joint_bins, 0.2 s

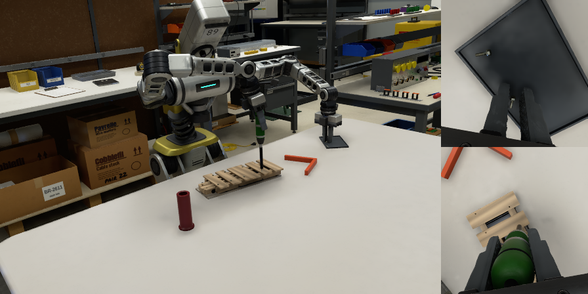R joints 120 23 -106 105 -67 66 11, 408 -2 975, 11 23 -97, 91 -42 1, 31. L joints 55 91 -74 104 86 -72 -74, 332 476 775, 0 0 -100, 100 5 0, 14. Torso joints 325. Base. Camera 1396 -961 1398, -74 58 -34, 63 77 -7

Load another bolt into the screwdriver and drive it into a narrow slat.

128 130 128 129 128 128 128 49 128 128 128 128 128 128 128 0 128 128 128 128
